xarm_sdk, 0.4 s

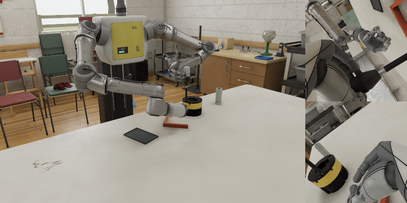R 553 39 94, -72 54 -43, 63 77 -10, 0, tips 18 39 122, 19 62 124, 7 47 80, -11 43 71. L 471 163 226, 98 17 -12, -17 98 5, 27, tips 15 -27 133, 25 -70 135, 6 -70 135, -11 -69 131. Base. Camera 1480 -739 583, -78 52 -35, 56 83 -2
right.set_servo_cartesian([553.0, 38.5, 94.0, -167.5, -63.6, 129.6])
right.set_gripper_position(0)
right.move_thumb(17.8, 39.3, 122.0)
right.move_index(19.2, 61.6, 123.7)
right.move_middle(7.2, 46.6, 79.5)
right.move_ring(-10.9, 43.1, 71.3)
left.set_servo_cartesian([470.7, 163.3, 225.7, 158.8, 82.3, 168.7])
left.set_gripper_position(222)
left.move_thumb(14.7, -26.9, 133.3)
left.move_index(25.2, -70.3, 135.2)
left.move_middle(6.4, -70.0, 135.2)
left.move_ring(-10.9, -69.2, 131.3)
base.move(0.0, 0.0, 0.0)

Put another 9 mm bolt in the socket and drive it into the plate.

right.set_servo_cartesian([552.9, 38.5, 94.4, -167.6, -63.6, 129.6])
right.move_thumb(17.8, 39.9, 121.9)
right.move_index(19.2, 61.5, 123.6)
right.move_middle(7.2, 46.6, 79.4)
right.move_ring(-11.0, 43.1, 70.9)
left.set_servo_cartesian([471.3, 163.6, 224.2, 158.8, 82.3, 168.7])
left.set_gripper_position(101)
left.move_thumb(7.7, -57.6, 122.6)
left.move_index(23.6, -56.2, 130.5)
left.move_middle(6.1, -61.2, 132.0)
left.move_ring(-10.9, -64.5, 130.3)
base.move(0.0, 0.2, 0.0)
